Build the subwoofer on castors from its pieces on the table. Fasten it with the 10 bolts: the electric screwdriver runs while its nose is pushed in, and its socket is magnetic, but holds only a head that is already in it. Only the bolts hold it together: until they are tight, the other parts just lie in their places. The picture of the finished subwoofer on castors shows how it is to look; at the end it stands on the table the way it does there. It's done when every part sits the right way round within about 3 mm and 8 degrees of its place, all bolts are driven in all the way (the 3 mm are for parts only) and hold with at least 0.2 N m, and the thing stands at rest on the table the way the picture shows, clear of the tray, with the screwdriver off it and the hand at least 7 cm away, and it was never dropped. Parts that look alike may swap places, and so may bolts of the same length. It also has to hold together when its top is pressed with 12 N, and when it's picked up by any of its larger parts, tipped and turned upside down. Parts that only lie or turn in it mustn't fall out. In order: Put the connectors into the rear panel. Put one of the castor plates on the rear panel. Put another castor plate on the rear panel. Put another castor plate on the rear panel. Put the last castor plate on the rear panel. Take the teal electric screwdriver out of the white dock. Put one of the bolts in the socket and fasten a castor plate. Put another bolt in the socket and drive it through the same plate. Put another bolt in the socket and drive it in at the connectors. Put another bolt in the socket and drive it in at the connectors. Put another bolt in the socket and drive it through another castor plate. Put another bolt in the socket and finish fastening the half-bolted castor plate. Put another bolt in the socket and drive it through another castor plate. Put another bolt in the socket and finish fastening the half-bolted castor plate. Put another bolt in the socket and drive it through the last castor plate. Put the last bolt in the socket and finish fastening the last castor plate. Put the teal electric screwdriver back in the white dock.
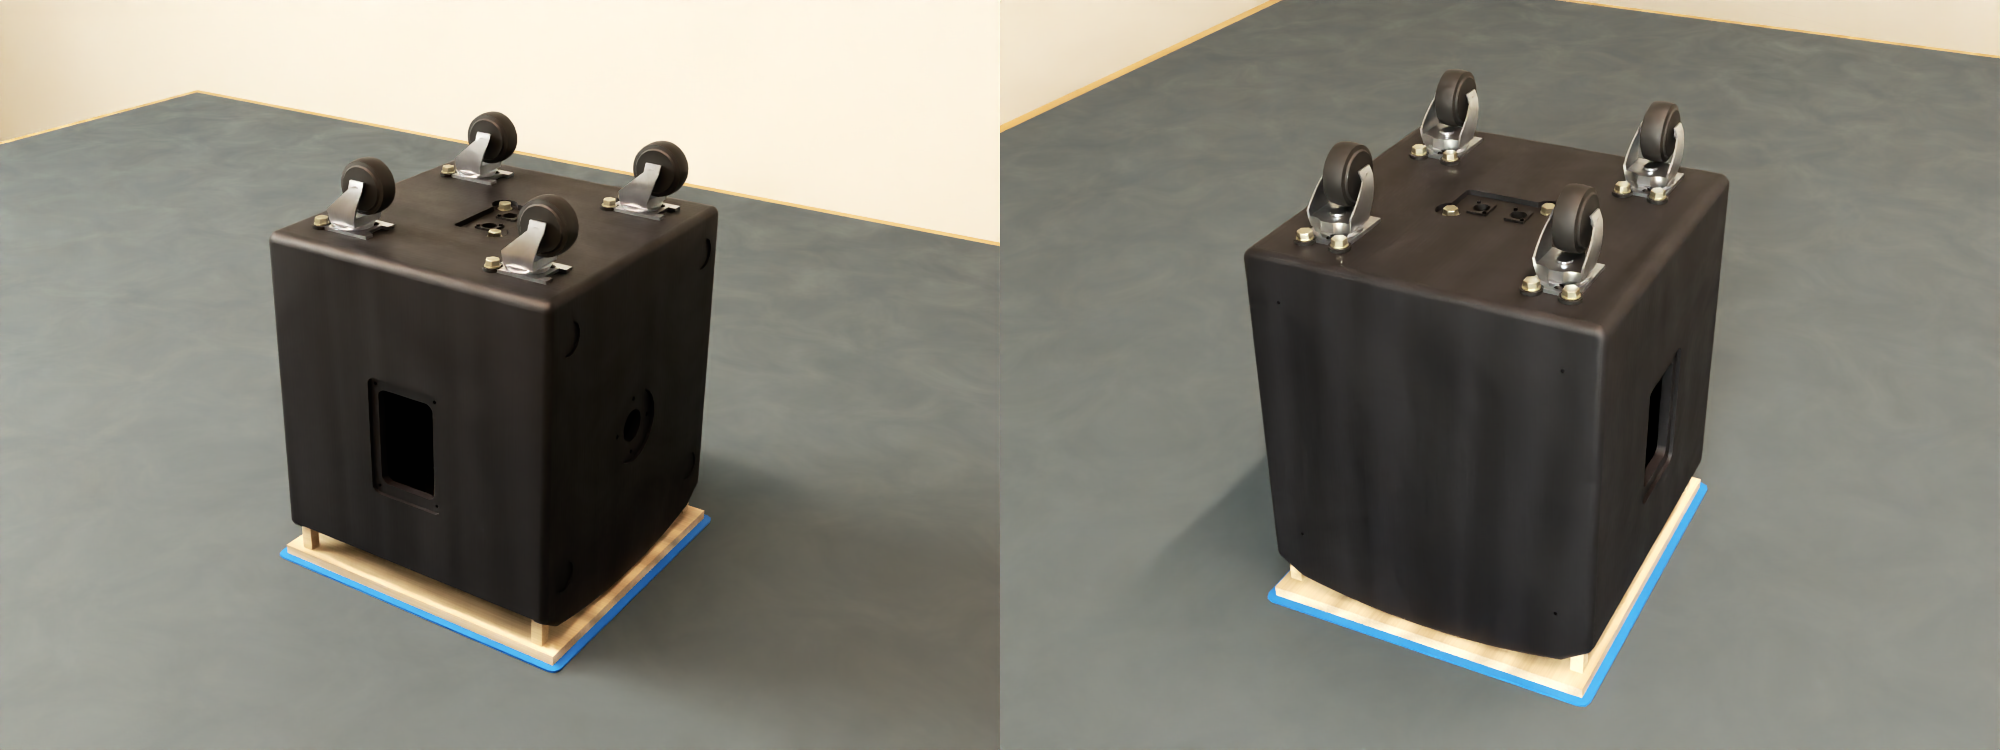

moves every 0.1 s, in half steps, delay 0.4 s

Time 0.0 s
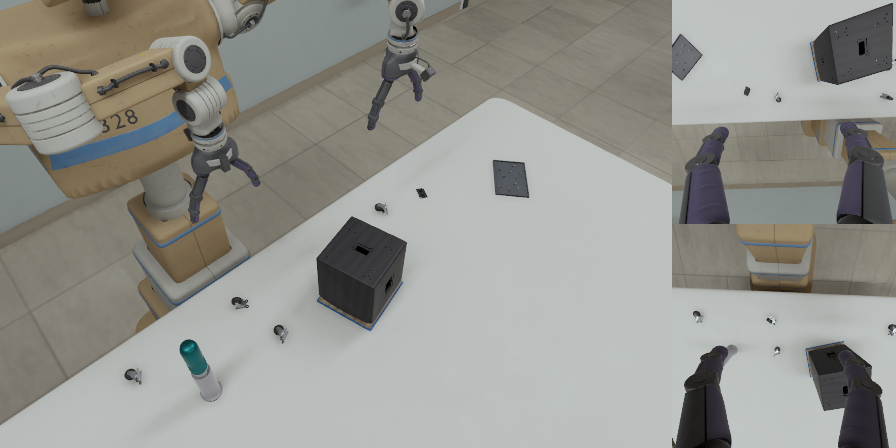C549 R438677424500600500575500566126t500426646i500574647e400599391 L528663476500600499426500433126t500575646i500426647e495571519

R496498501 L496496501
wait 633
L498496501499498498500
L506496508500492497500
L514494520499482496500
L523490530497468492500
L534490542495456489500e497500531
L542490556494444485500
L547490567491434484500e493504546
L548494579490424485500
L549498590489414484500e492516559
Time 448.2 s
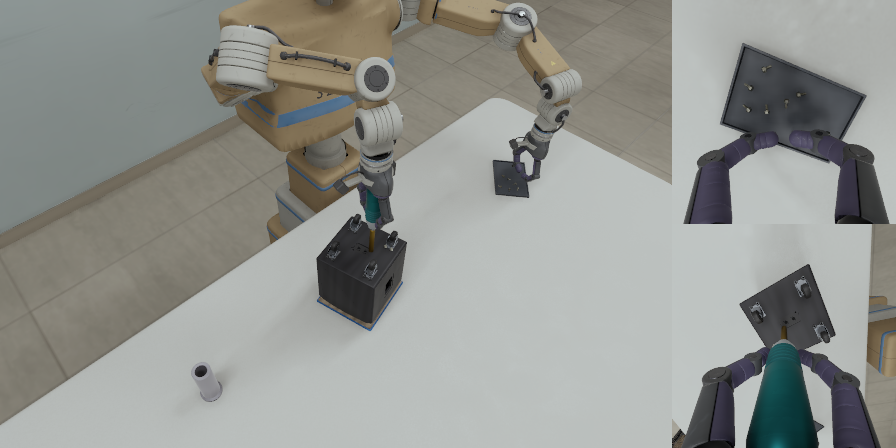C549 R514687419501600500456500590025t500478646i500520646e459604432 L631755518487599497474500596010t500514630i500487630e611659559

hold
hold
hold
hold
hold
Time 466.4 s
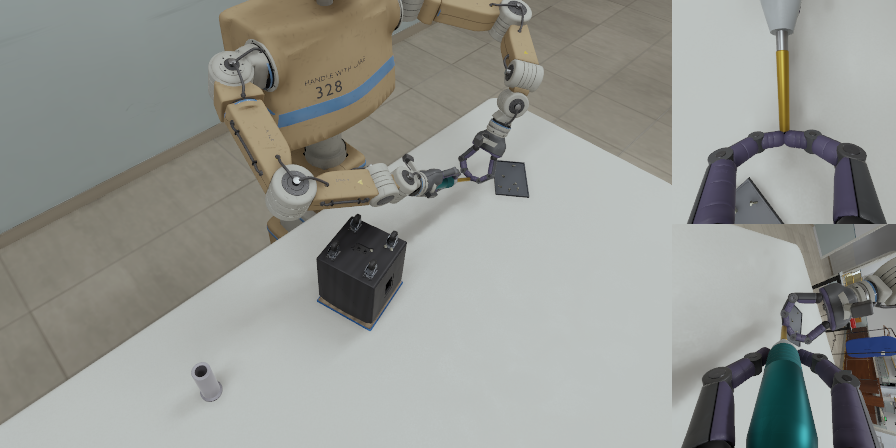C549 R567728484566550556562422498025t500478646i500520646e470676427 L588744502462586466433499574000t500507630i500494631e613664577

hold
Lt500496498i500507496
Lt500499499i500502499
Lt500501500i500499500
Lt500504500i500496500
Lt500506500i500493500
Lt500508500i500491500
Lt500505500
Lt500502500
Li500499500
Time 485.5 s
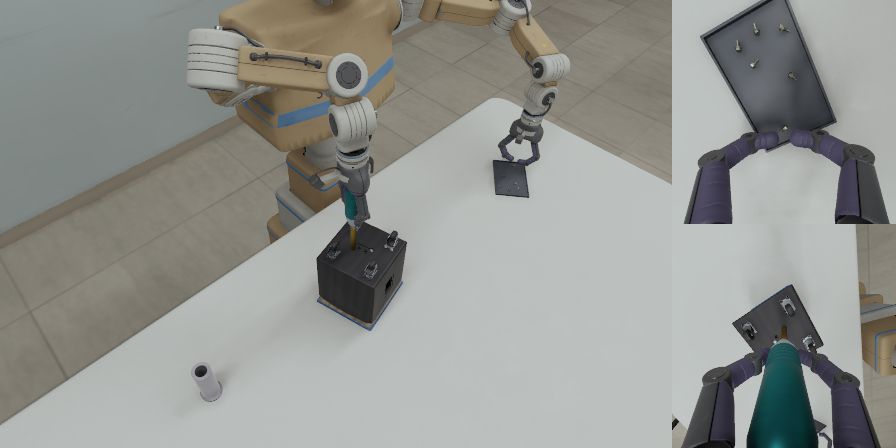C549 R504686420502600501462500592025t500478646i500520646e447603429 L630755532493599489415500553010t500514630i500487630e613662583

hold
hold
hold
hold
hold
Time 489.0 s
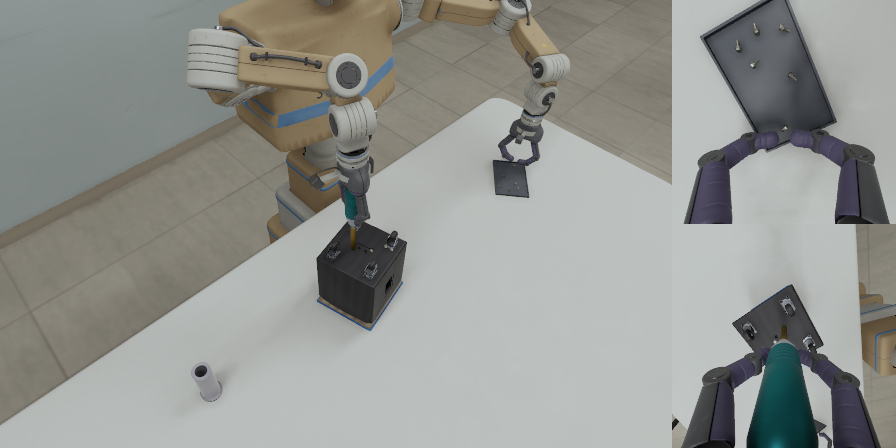C549 R504686420502600501462500592025t500478646i500520646e448603429 L630755532493599489415500553010t500514630i500487630e613662582

R497502502
R496504501
R497504500
hold
R496504501
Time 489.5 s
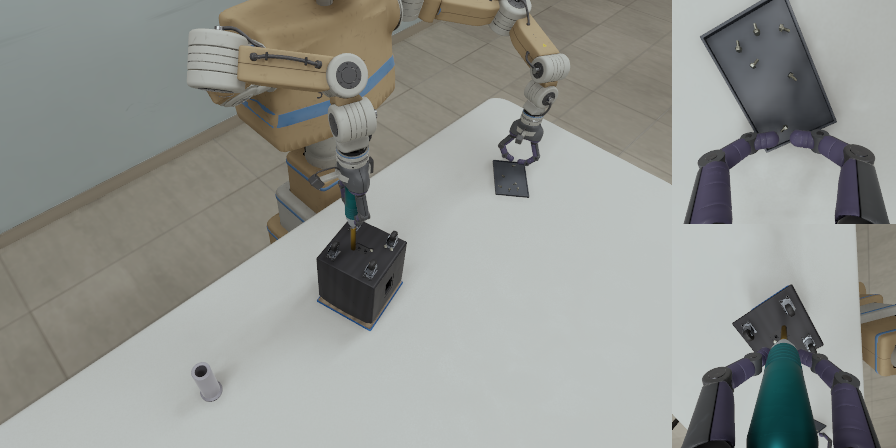C549 R504686420502600500462500592025t500478646i500520646e447603429 L630755532493599489415500553010t500514630i500487630e613662582

hold
hold
hold
hold
hold
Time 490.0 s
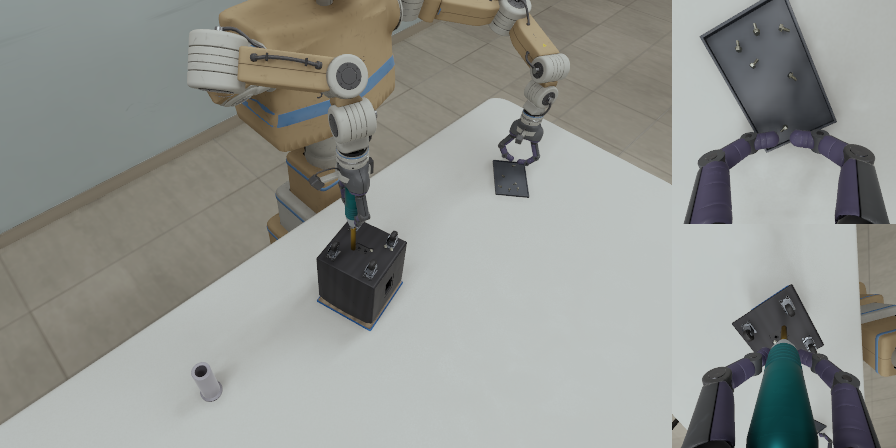C549 R504686420502600500462500592025t500478646i500520646e448604429 L630755532493599489415499553010t500514630i500487630e613662582

hold
Re506528481
R498504501 L497500500
L497504500502498499500
L498506501
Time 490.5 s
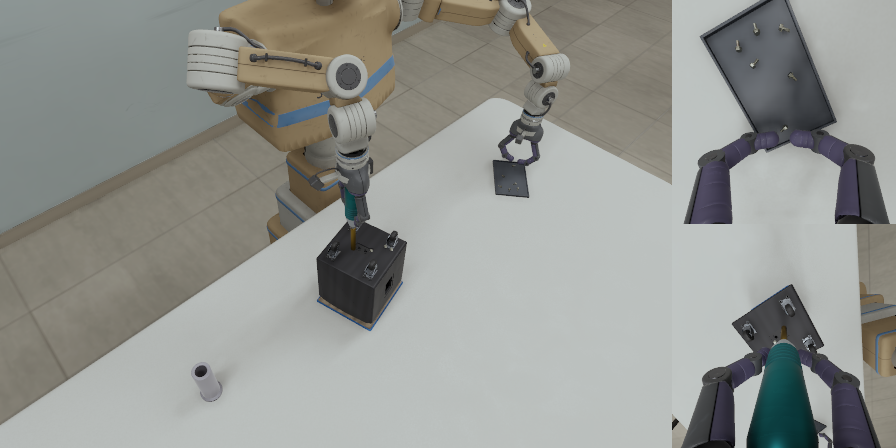C549 R504686420502600500462500592025t500478646i500520646e447604429 L630755532493599489415499553010t500514630i500487630e613662582

L500508503
R496504501 L500508500
L497506500
L497506500
R496504501 L497506500
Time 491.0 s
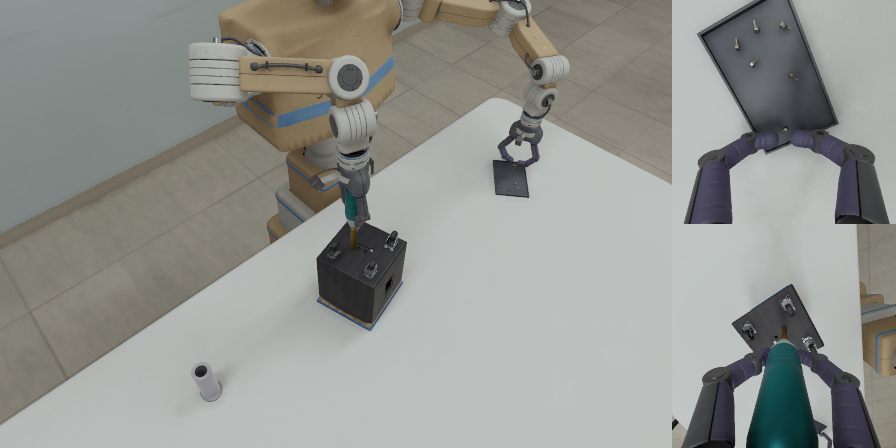C549 R504686420502600500462500592025t500478646i500520646e448607427 L630757532493599490415499552010t500514630i500487630e613662582

L497506500
L497496500
Lt500500501i500499501
L498496501
hold
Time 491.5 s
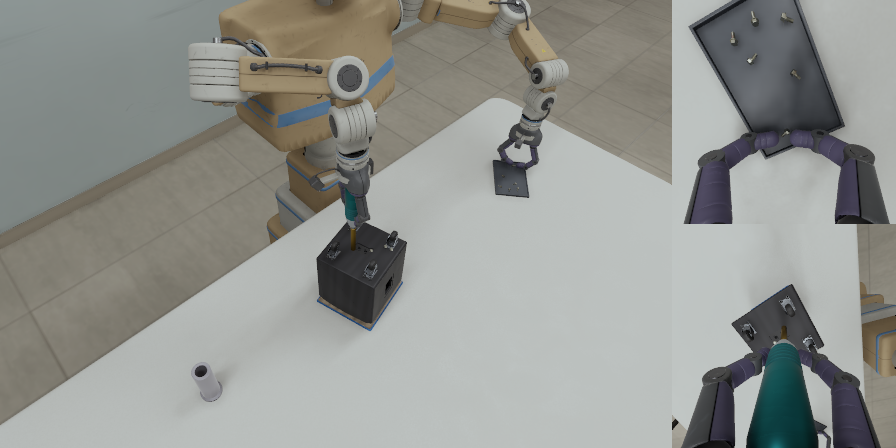C549 R504687420502600500462500592025t500478646i500520646e448607427 L631759531493599490415499552010t500514630i500487630e613664581

R497504502
hold
hold
Lt500495500i500505500
R496504501 L496498501
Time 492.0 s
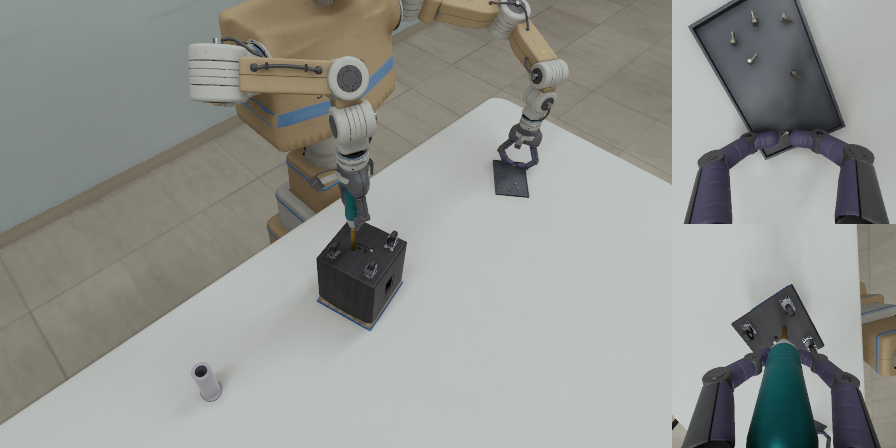C549 R504687420502600500462500592025t500478646i500520646e448607427 L631759531493599490415499552010t500514630i500487631e613664581

Li500505500
L497498500t500496500i500505500
Li500505500
R496504501 Lt500497500
Lt500500499i500502499
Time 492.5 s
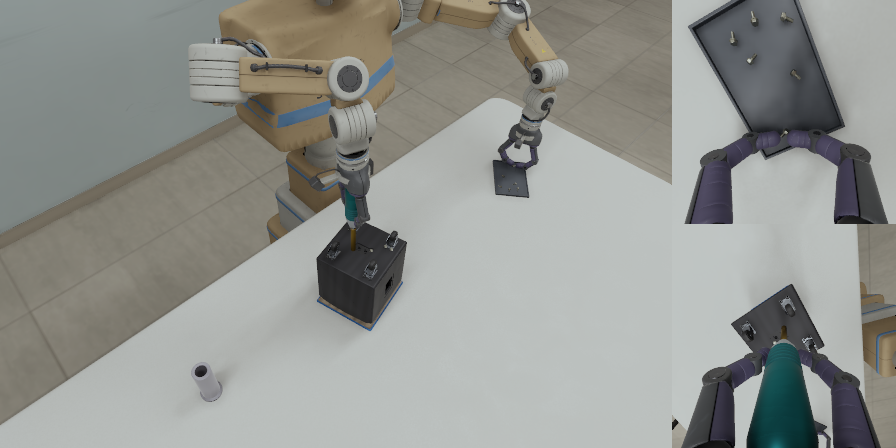C549 R504687420502600500462501592025t500478646i500520646e448607427 L631759531493599490415499552006t500511630i500489631e613664581

Lt500498498i500505497
Li500506496
R496504501 Lt500497497
L497494502t500495497i500508495
L497490502i500509495
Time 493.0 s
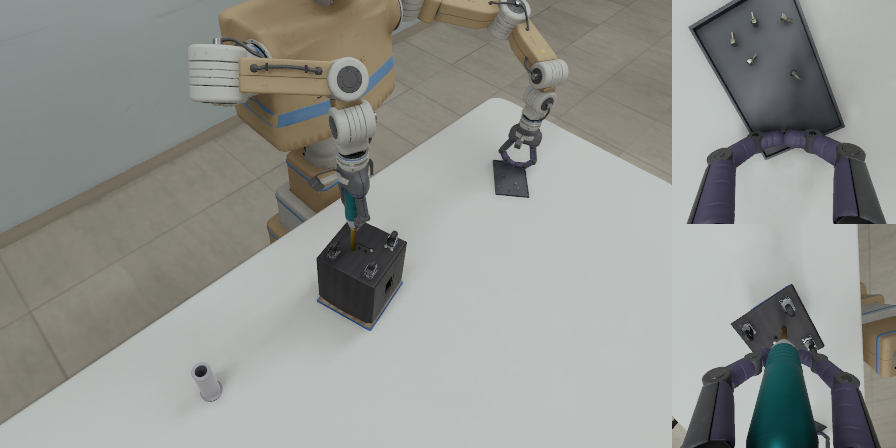C549 R504687420502600500462500592025t500478646i500520646e448607426 L631759531493599490415500552000t500507630i500494631e613664581

L498482501t500494497
L498478501
R496504501 L498476501i500509494
L497476500
L497484500
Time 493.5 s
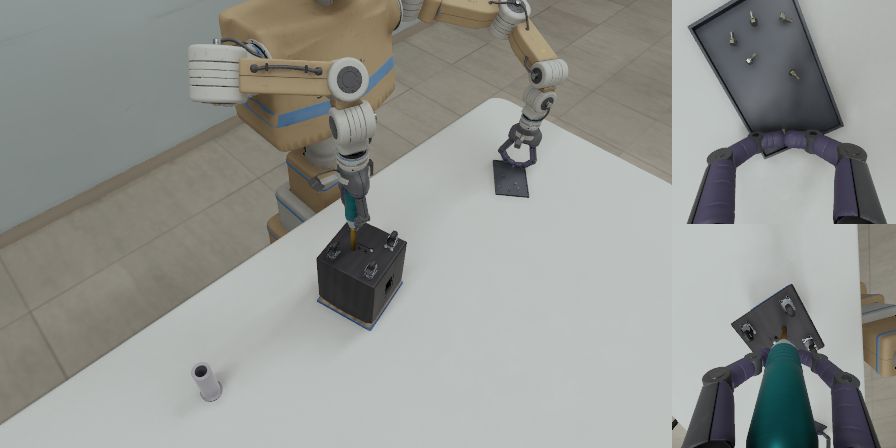C549 R504687420502600500462500592025t500478646i500520646e448607426 L631759532493599490415499552000t500508629i500494630e613663581

hold
hold
hold
hold
L498496501
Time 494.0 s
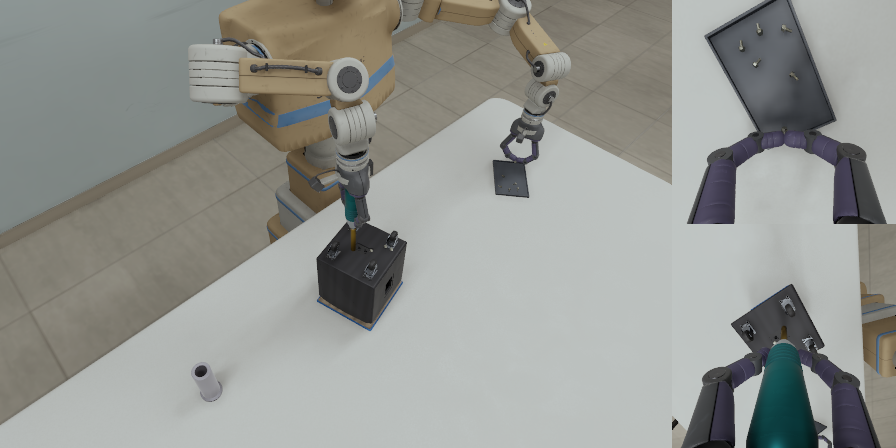C549 R504687420502600500462500592025t500478646i500520646e448607426 L631754532493599490415500552000t500507630i500494631e613661582

hold
hold
hold
hold
hold
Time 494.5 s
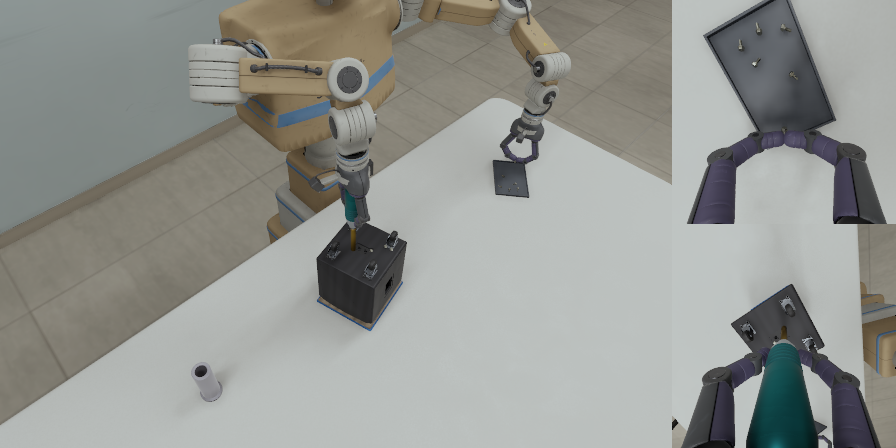C549 R504687420502600500462500592025t500478646i500520646e448607426 L631754532493599490415499552000t500507630i500494631e613661582

hold
hold
hold
hold
hold
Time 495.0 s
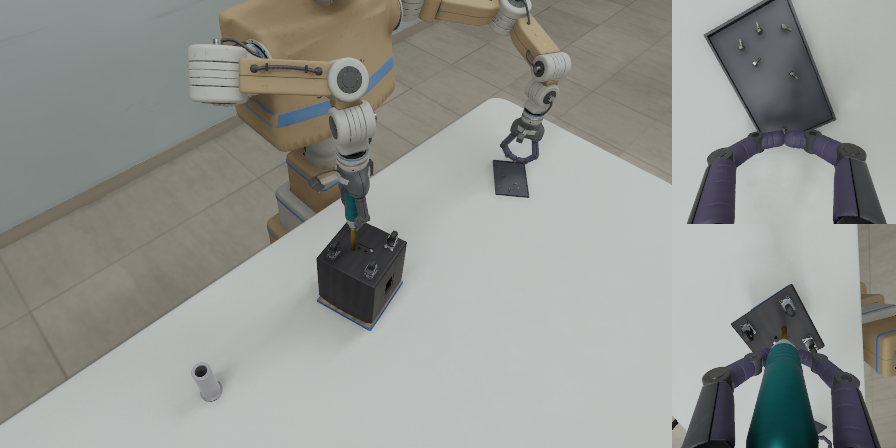C549 R504687420502600500462500592025t500478646i500520646e448607426 L631754532493599490415499552000t500507630i500494631e613661582

hold
hold
hold
hold
hold
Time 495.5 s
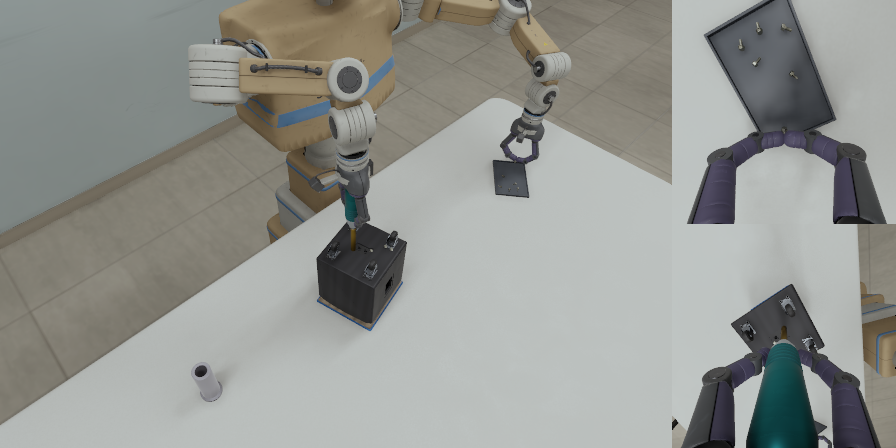C549 R504687420502600500462500592025t500478646i500520646e448607426 L631754532493599490415499552000t500507630i500494631e613661582

hold
hold
hold
hold
hold
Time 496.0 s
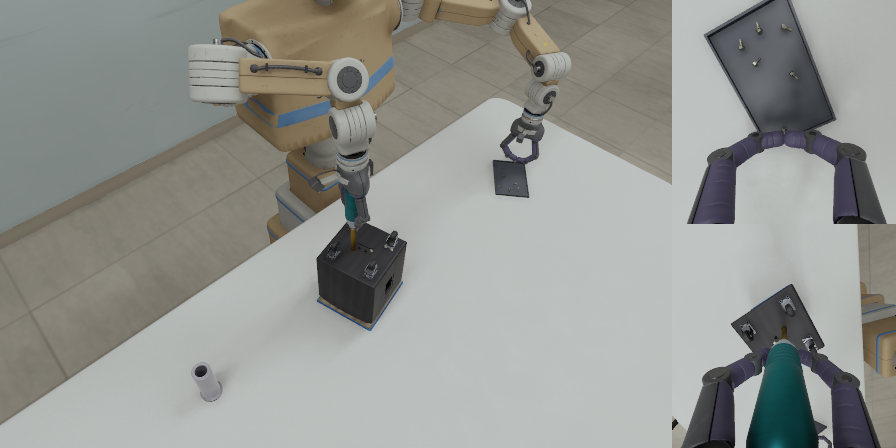C549 R504687420502600500462500592025t500478646i500520646e448607426 L631754532493599490415499552000t500507630i500494631e613661582

hold
hold
hold
hold
hold
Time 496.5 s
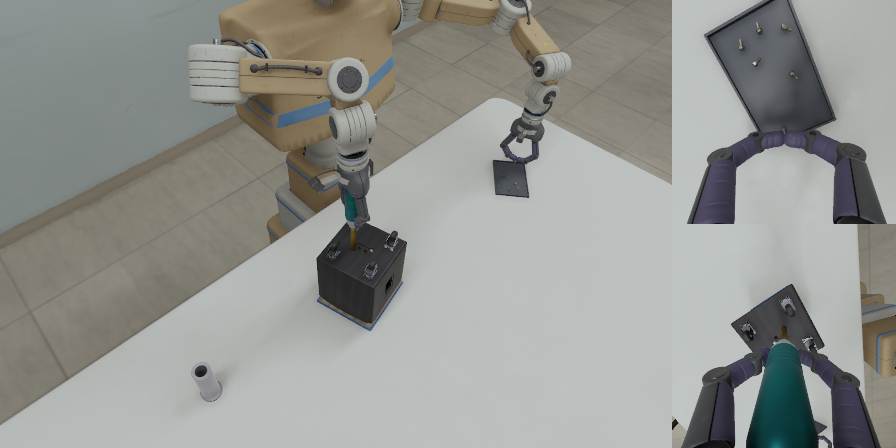C549 R504687420502600500462500592025t500478646i500520646e448607426 L631754532493599490415499552000t500507630i500494631e613661582

hold
hold
hold
hold
hold
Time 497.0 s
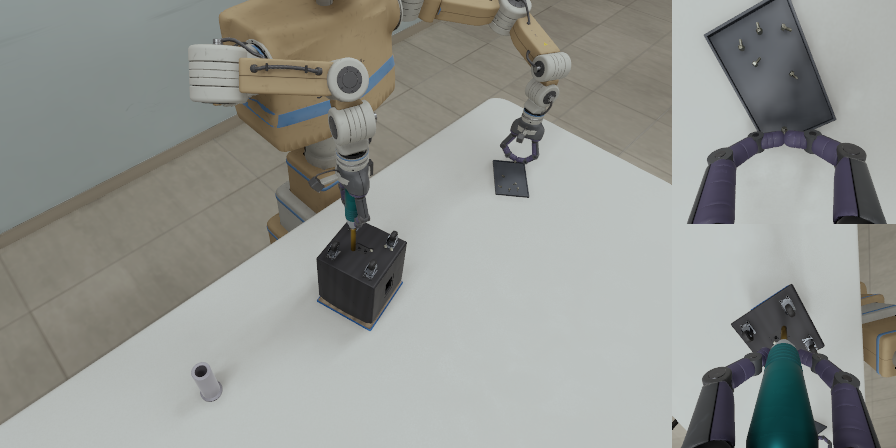C549 R504687420502600500462500592025t500478646i500520646e448607426 L631754532493599490415499552000t500507630i500494631e613661582

hold
hold
hold
hold
R497500502
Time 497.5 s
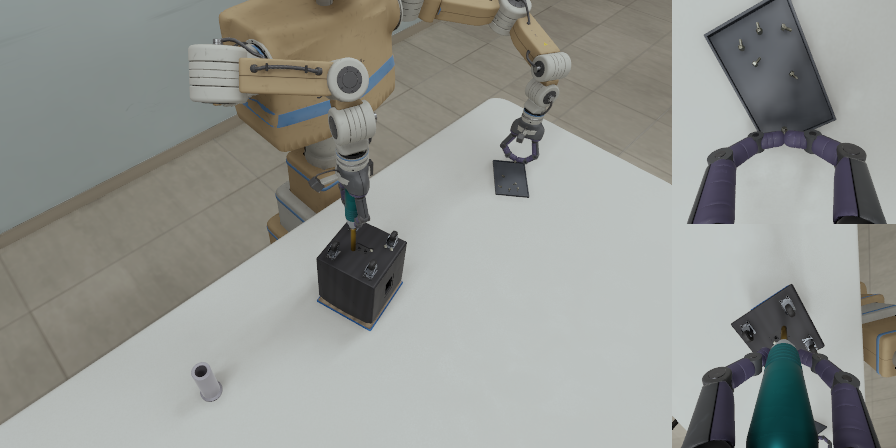C549 R504687420502600500462500592025t500478646i500520646e448607426 L631754532493599490415499552000t500507630i500494631e613661582

R497490502 L496492501
R497474502e503480515 L494488499
R495456503e501464526 L492482496
R501448509503504498500 L481478491
R515462521509514491500e498486511 L469478483
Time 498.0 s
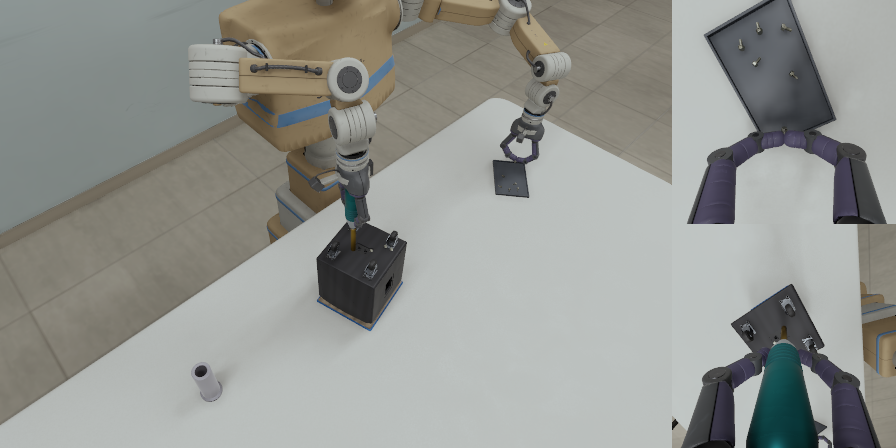C549 R504687420502600500462500592025t500478646i500520646e448607426 L631754532493599490415499552000t500507630i500494631e613661582

R531488534516526484500 L455478470
R545518547522536480500 L441476461
R553538555528542478500 L430476456
R557546560534544479500 L424476451
R557548560537544479500 L424480451497502502500
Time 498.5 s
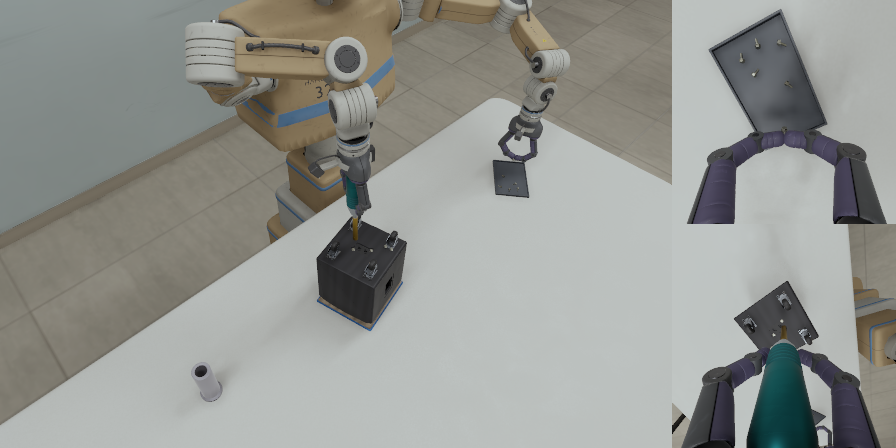C549 R506679422505600503466499594025t500478646i500520646e447602431 L627751530493599490415500552000t500507630i500494631e614660583

R560548561538544481500e500572466 L423484449492506506500e499502467
R561546560541542481500 L425488452485514513500
R558546562542540483500 L429492454475522520500
R555546561543538485500 L435496455470526526500
R555546561545536488500e515582482 L445500463470528526500
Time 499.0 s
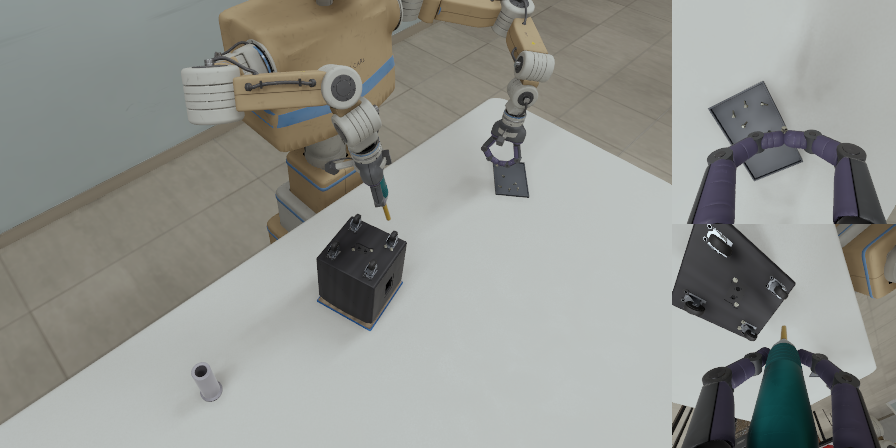C549 R520688437526594523499477597025t500478646i500520646e445615421 L610745517493599489415500553000t500507630i500494631e614660576

R557546560546534490500 L459498473473526524500
R558546559549532490500 L471498483481518518500
R556546556548530491500 L484498491489510512500
R548542547541526493500 L493498497495504506500
R539534541535520495500 Li500510494
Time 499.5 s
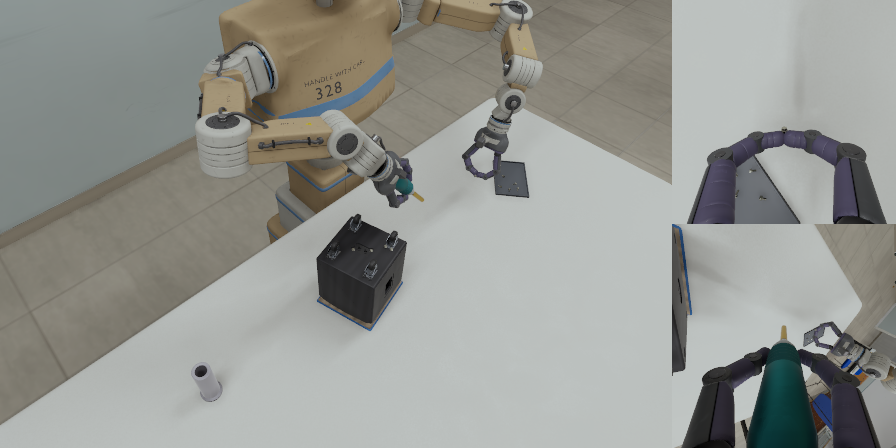C549 R536702453549577542527441576025t500478646i500520646e448635415 L592744504473592472427499568000t500507630i500494631e613664576

R527524532527514496500
R517512520517508496500e513530508
R506504508
hold
R497498502500500500500
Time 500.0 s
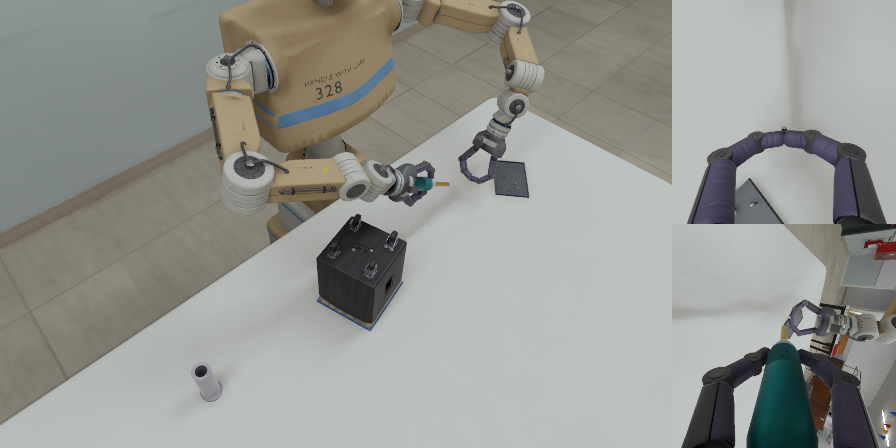C549 R550713467564555554538417540025t500478646i500520646e453658415 L588744502462586467433499574000t500507630i500494630e613666577

hold
hold
R497496500
hold
hold
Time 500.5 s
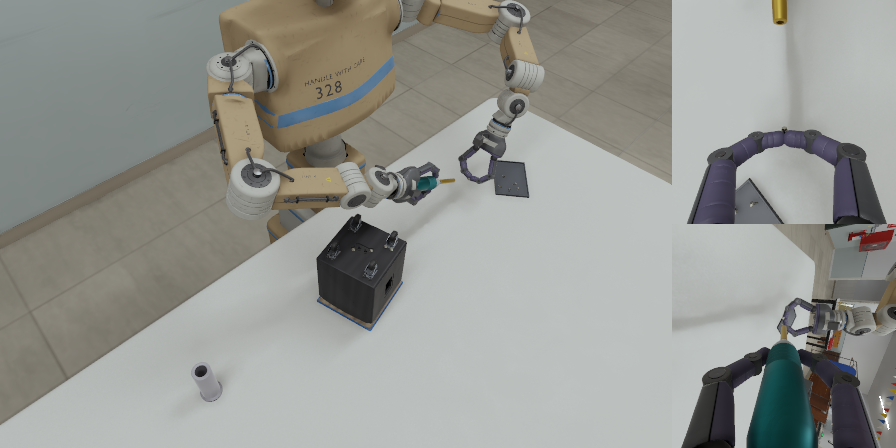C549 R553715470566550556538413532025t500478646i500520646e454662416 L588744502462586466433499574000t500507630i500494631e613666577

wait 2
R498498501
R506504508496498498500
R515512519494494495500
R532522531488490489500
R542530539484488487500
R540528536485490489500
R531522530489492491500
R522516524493496493500
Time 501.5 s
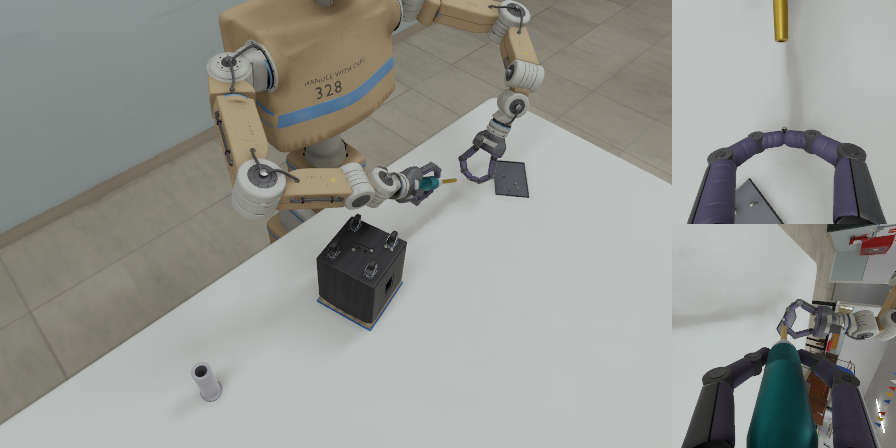C549 R555718472566550556534413536025t500478646i500520646e457663417 L588744502462586466433499574000t500507630i500494631e613666577

R517512517
R515510514499500498500 Li500510493
R515508514499498498500
R509504509491494494500 L498496501
R503500500485490489500
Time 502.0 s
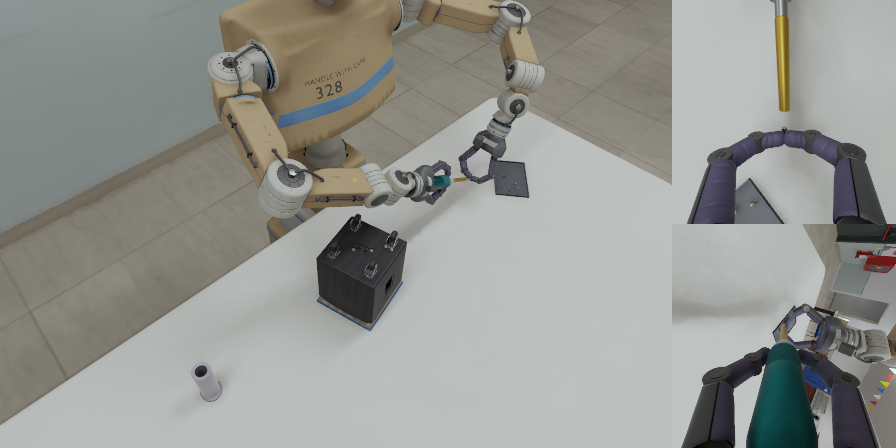C549 R565725481566550556524415547025t500478646i500520646e468668423 L588744502462586466433499574000t500507630i500494631e613666577

R498494501494498495500
R493494505510508508500
R495496503519516516500e501504502
R498500497520516518500
R499498498506504505500 L497496500
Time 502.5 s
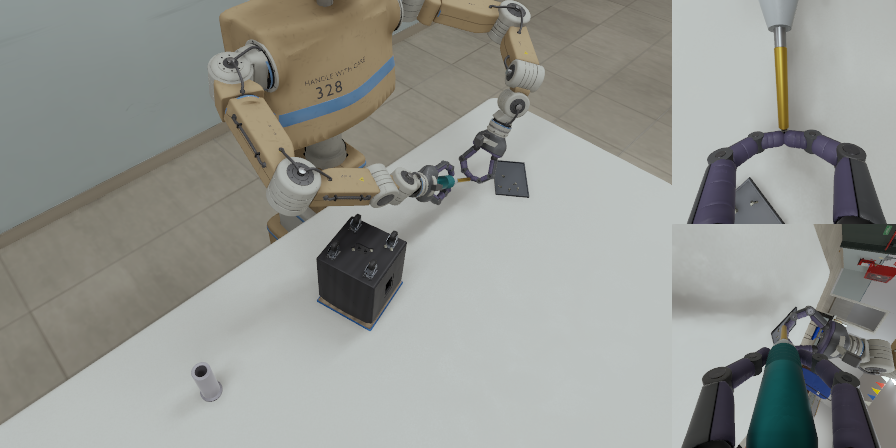C549 R568727483566550556517417553025t500478646i500520646e472670426 L588744502462586466433499574000t500507630i500494631e613666577

R498492501489492491500 L497498500
R495494503480486482500
R493498505480484482500
R497498500494496495500 L496496501
R502496496510508510500
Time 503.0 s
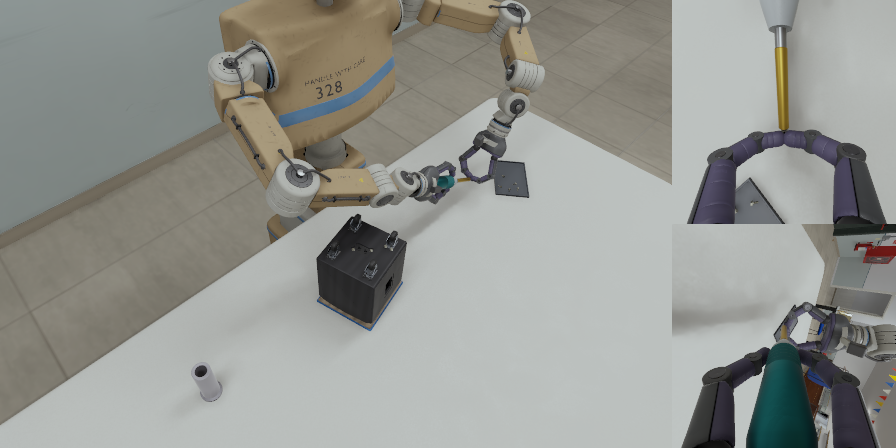C549 R568727483566550556528414543025t500478646i500520646e472671426 L588744502462586466433499574000t500507630i500494631e613666577

R500494500520514518500
R496492505520516518500
R494496502505506504500e501498502
R496500498490492490500 Lt500495497
R498498497480484482500
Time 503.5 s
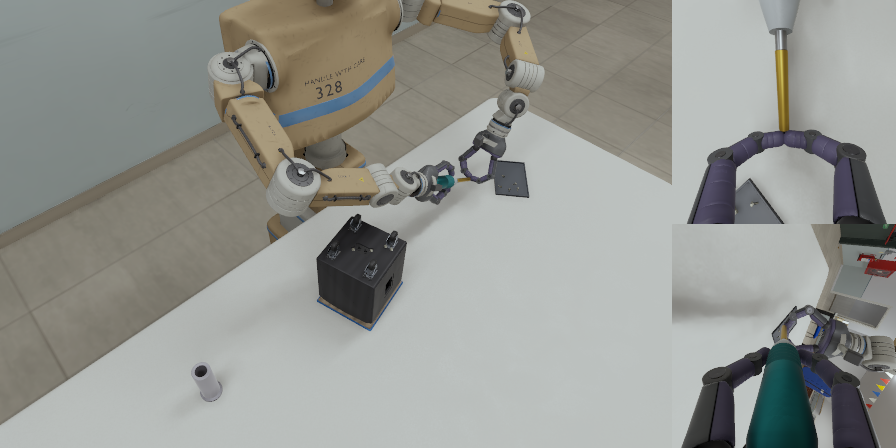C549 R568727483566550556523415548025t500478646i500520646e472670426 L588744501462586466433499574000t500507630i500494631e613666577

R498494501480484482500
R498492501494496495500
R496496501511508509500
R496498501519514516500
R498498501519514516500
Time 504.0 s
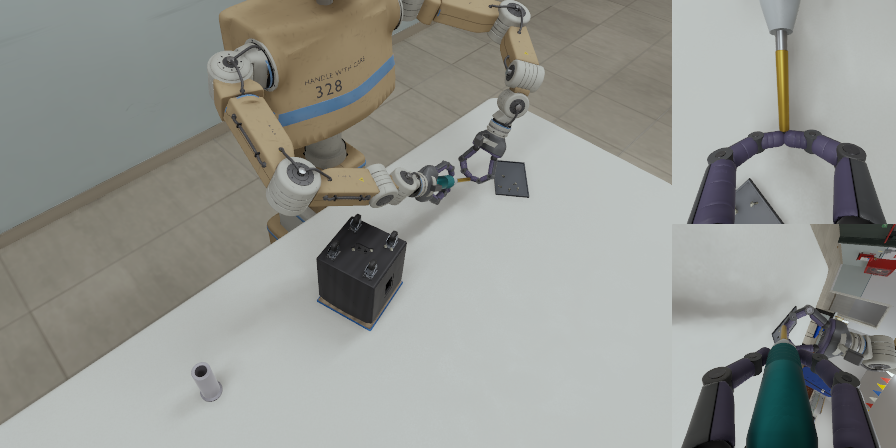C549 R568727483566549556519416551025t500478646i500520646e472670426 L588744501462586466433499574000t500507630i500494631e612666577

R498496501512510511500
hold
hold
hold
hold
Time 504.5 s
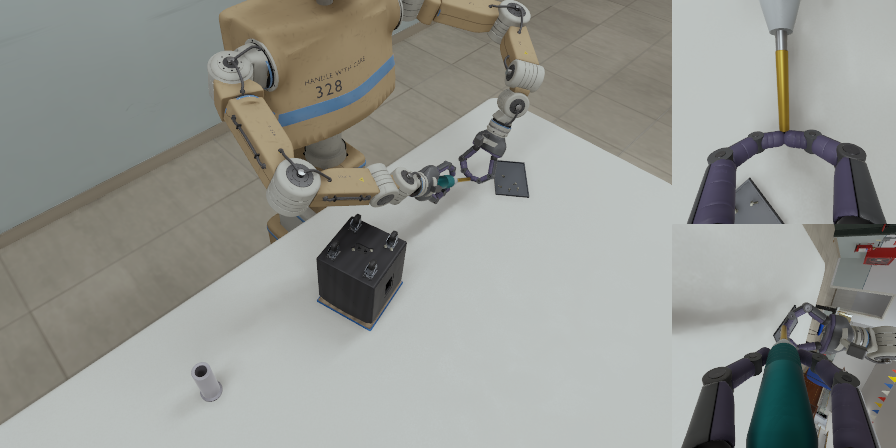C549 R568727483566550556529414542025t500478646i500520646e472671426 L588744502462586466433499574000t500507630i500494631e612666577

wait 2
Lt500496497i500508494
Lt500498499i500504498
Lt500501500i500499500
Lt500503500i500497500
Lt500505500i500495500
Lt500509500i500491500
Lt500506500i500493500
Lt500503500
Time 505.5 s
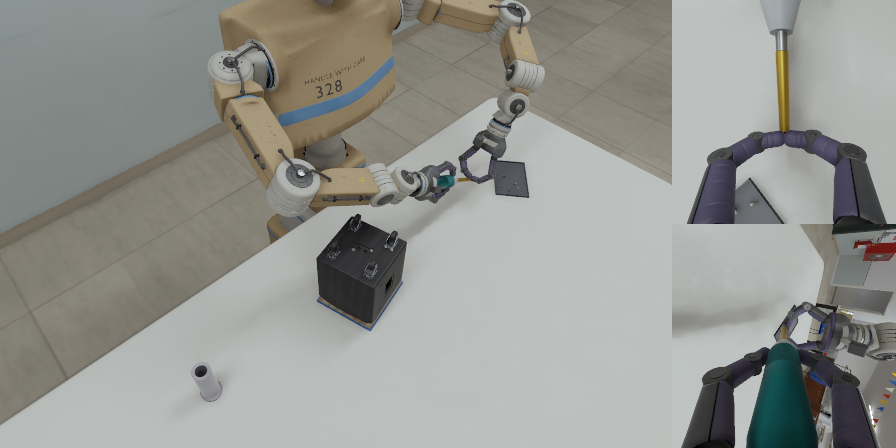C549 R568727483566550556531414540025t500478646i500520646e472671426 L588744502462586466433499574000t500508630i500494631e612666577

hold
hold
hold
hold
hold
hold
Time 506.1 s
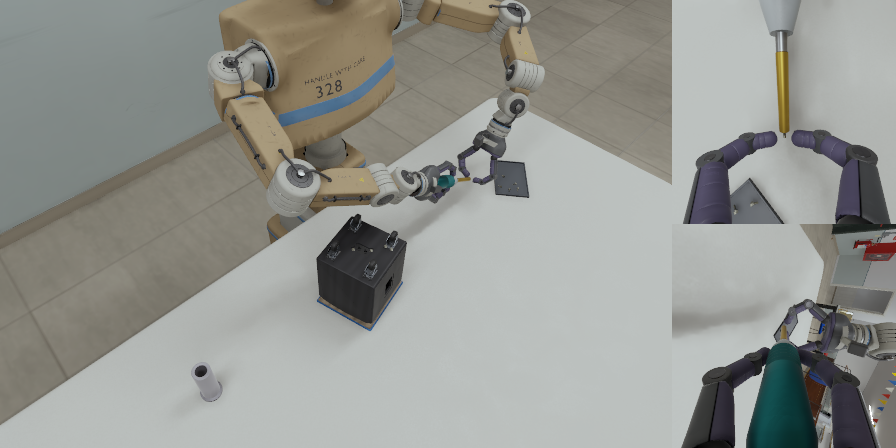C549 R568727484566550556531414540025t500478646i500520646e472671426 L588744502462586466433499574014t500516630i500485631e612666577

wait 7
R488490494
R480482485
R472476478497498500500
R467472477493498500500
R458462471482492503500e479446473 L498498501502508496500
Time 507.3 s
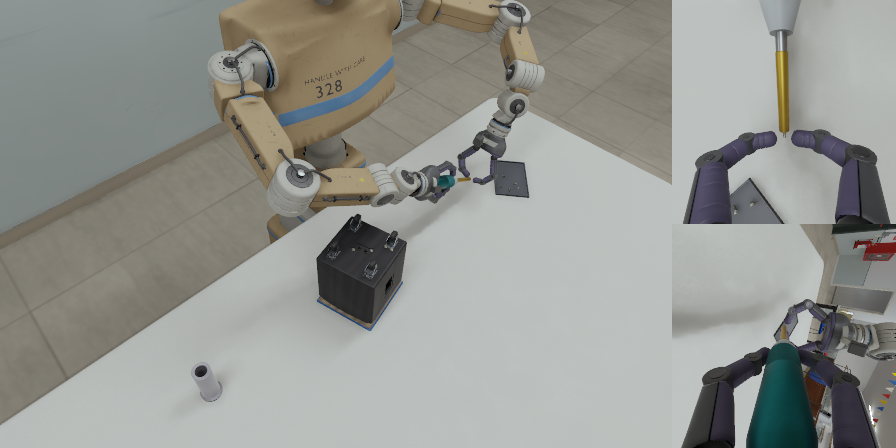C549 R568727484566550556531414540025t500478646i500520646e472671426 L588744502462586466433499574014t500516630i500485631e612666577

R448450463472488505500 L502496503506520491500
R440442456466482507500 L507496503510546483500
R437436451462480509500 L511494505513574474500
R440442452464480511500e477402492 L512494506510594469500e483444392
R443448457467480508500 L516494509503604466500
